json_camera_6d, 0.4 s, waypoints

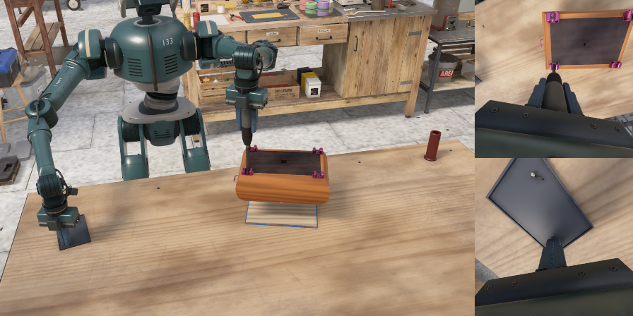R -535 258 1469, 2 85 53, 100 3 -9, 2. L 28 -91 1373, 2 86 52, 93 17 -33, 32. Base. Camera 994, -3 -85 -53
{"right": {"position": [-0.535, 0.258, 1.469], "rotation": [0.087, -0.526, 0.846, 0.996, 0.027, -0.086], "gripper": 0.002}, "left": {"position": [0.028, -0.091, 1.373], "rotation": [0.370, -0.488, 0.790, 0.929, 0.174, -0.327], "gripper": 0.032}, "base": [0.000, 0.000, 0.000]}

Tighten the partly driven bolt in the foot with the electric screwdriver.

{"right": {"position": [-0.535, 0.259, 1.469], "rotation": [0.088, -0.527, 0.845, 0.996, 0.029, -0.086], "gripper": 0.000}, "left": {"position": [0.029, -0.084, 1.376], "rotation": [0.368, -0.497, 0.786, 0.929, 0.175, -0.325], "gripper": 0.000}, "base": [0.000, 0.000, 0.000]}
